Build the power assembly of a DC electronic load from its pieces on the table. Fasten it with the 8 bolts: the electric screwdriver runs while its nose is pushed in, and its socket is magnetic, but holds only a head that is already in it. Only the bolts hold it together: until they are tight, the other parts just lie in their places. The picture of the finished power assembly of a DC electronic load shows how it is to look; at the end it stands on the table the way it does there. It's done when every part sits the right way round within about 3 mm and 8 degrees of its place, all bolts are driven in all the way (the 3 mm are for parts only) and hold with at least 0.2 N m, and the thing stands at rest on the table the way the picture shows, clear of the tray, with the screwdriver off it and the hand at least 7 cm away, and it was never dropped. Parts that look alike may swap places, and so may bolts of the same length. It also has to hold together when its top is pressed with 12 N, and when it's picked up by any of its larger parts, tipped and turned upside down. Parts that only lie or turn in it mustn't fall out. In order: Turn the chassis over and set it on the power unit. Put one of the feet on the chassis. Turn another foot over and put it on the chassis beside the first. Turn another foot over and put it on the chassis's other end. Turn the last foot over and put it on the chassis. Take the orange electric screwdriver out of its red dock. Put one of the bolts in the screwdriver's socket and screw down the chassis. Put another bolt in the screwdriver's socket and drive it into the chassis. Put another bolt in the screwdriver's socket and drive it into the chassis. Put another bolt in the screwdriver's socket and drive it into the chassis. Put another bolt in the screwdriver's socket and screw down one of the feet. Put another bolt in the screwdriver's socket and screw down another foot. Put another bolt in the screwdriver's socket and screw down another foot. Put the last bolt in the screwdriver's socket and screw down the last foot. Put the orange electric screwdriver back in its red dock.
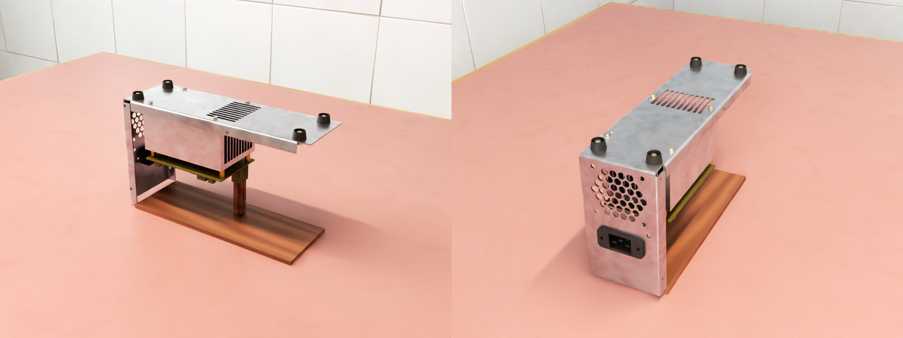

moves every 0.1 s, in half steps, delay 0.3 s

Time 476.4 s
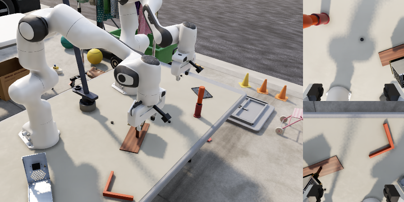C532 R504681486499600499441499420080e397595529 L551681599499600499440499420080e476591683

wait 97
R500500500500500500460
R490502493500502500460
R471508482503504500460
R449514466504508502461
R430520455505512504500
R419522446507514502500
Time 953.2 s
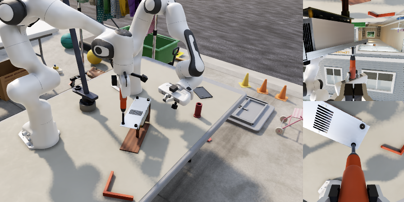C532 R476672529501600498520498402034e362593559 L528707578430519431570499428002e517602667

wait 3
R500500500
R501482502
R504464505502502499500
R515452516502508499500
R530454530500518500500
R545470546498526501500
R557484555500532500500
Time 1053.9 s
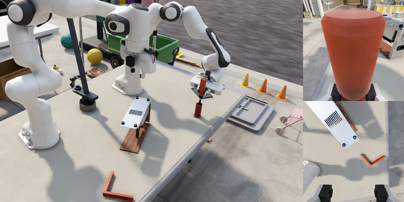C532 R491645527501600499566498425055e374592556 L584714613444517419418501557029e537615683

L500522500
L500518500
L499516498
L499512498
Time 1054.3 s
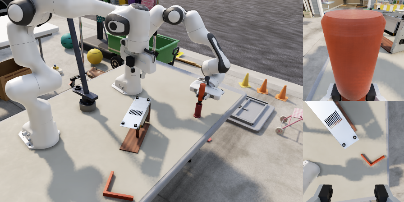C532 R491645527501600499566498425055e374592556 L584722613444517419418501557029e541620683

L500508500
L500504500
L500504500
L500504500
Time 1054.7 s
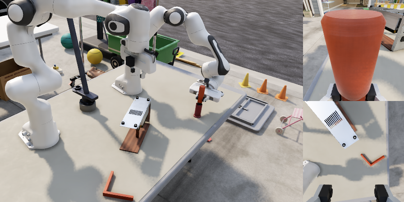C532 R491645527501600499566498425055e374592556 L584725613444517419418501557029e543622683

L500504500
hold
hold
hold
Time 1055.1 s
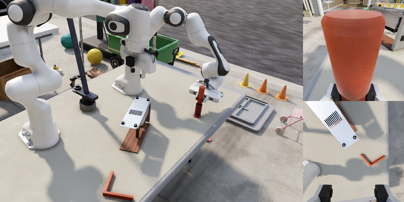C532 R491645527501600499566498425055e374592556 L584726613444517419418501557029e543622683

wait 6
L502500499498500501527
hold
hold
hold
hold
hold
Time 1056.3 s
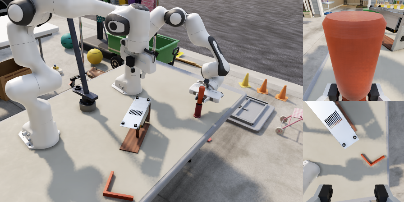C532 R491645527501600499566498425055e374592556 L584726613444517419418501557043e544623683

L501500502
L511498517
L524496535
L535492549
L537488552
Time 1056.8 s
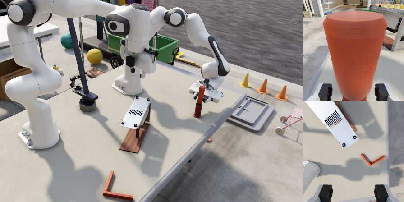C532 R491645527501600499566498425055e374592556 L584726613444517419418501557056e544623683

L535490549
L525494539
L512496519500500500500
L506498508
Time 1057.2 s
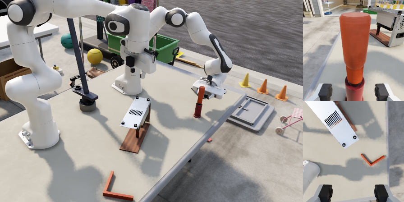C532 R491645527501600499566498425055e374592556 L591724623444517419418501557056e545624686

hold
hold
hold
hold
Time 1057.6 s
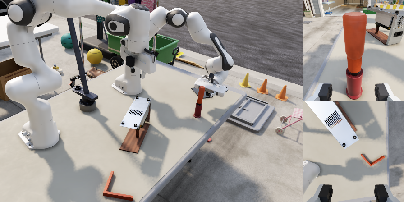C532 R491645527501600499566498425055e374592556 L594724627444517419417501556056e545625688

hold
hold
hold
hold
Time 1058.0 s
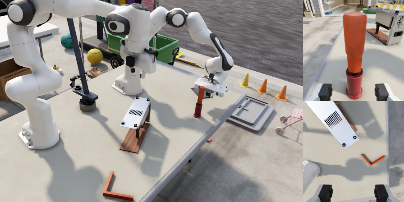C532 R491645527501600499566498425055e374592556 L594724627444517419417501556056e545625688

hold
hold
hold
hold
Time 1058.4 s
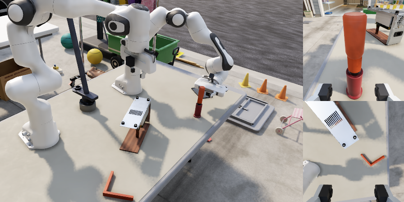C532 R491645527501600499566498425055e374592556 L594724627444517419417501556056e545625688

done
